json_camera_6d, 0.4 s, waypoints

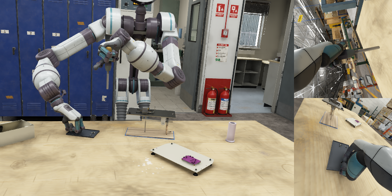R -381 184 1375, -1 94 34, 90 16 -40, 0, tips 24 47 133, 28 69 135, 8 54 93. L -138 -158 1158, 46 61 -65, 81 2 59, 0, tips 84 -118 98, 31 -43 86, 7 -46 75. Base. Camera 532, 6 -97 -24
{"right": {"position": [-0.381, 0.184, 1.375], "rotation": [0.428, -0.307, 0.850, 0.904, 0.157, -0.398], "gripper": 0.000, "thumb": [0.024, 0.047, 0.133], "index": [0.028, 0.069, 0.135], "middle": [0.008, 0.054, 0.093]}, "left": {"position": [-0.138, -0.158, 1.158], "rotation": [-0.370, 0.796, 0.479, 0.808, 0.021, 0.589], "gripper": 0.000, "thumb": [0.084, -0.118, 0.098], "index": [0.031, -0.043, 0.086], "middle": [0.007, -0.046, 0.075]}, "base": [0.000, 0.000, 0.000]}

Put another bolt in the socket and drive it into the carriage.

{"right": {"position": [-0.381, 0.186, 1.376], "rotation": [0.429, -0.308, 0.849, 0.903, 0.157, -0.400], "gripper": 0.000, "thumb": [0.024, 0.048, 0.134], "index": [0.027, 0.067, 0.135], "middle": [0.008, 0.054, 0.093]}, "left": {"position": [-0.138, -0.158, 1.158], "rotation": [-0.373, 0.793, 0.482, 0.807, 0.021, 0.590], "gripper": 0.000, "thumb": [0.083, -0.118, 0.099], "index": [0.032, -0.044, 0.082], "middle": [0.007, -0.049, 0.071]}, "base": [0.000, 0.000, 0.000]}
